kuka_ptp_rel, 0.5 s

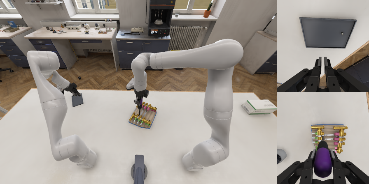R joints 20 30 -40 89 20 69 1, 379 4 233, 0 1 -100, 91 -41 0, 35. L joints -22 50 26 80 -43 64 -57, 566 582 83, 17 -27 -95, 86 51 2, 7. Camera -81 2 826, 68 2 -73, 3 -100 0

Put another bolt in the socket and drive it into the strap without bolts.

R: GRIP(0.0)
L: PTP_REL {A1 7.23, A2 7.61, A3 17.07, A4 -6.13, A5 -10.48, A6 2.81, A7 -23.71}
L: GRIP(8.7)
